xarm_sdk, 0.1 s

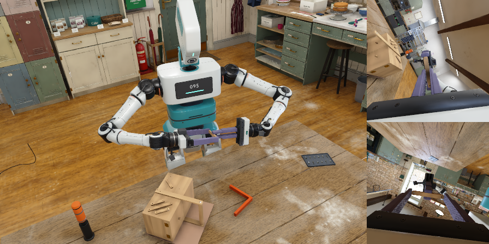R 430 -6 1070, 0 99 -12, -97 -3 -24, 106. L 429 11 1069, 0 -99 12, -24 11 96, 12. Base. Camera 1455 -338 1854, -82 16 -55, 25 97 -8
right.set_servo_cartesian([429.5, -6.0, 1070.2, -116.5, 74.4, -25.5])
right.set_gripper_position(703)
left.set_servo_cartesian([429.4, 10.9, 1068.5, 83.1, -13.7, 1.9])
left.set_gripper_position(82)
base.move(0.0, 0.0, 0.0)

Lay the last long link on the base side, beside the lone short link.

right.set_servo_cartesian([429.6, -6.3, 1070.3, -116.5, 74.4, -25.5])
right.set_gripper_position(636)
left.set_servo_cartesian([429.5, 11.2, 1068.3, 83.1, -13.7, 1.9])
left.set_gripper_position(188)
base.move(-0.1, 0.0, 0.0)
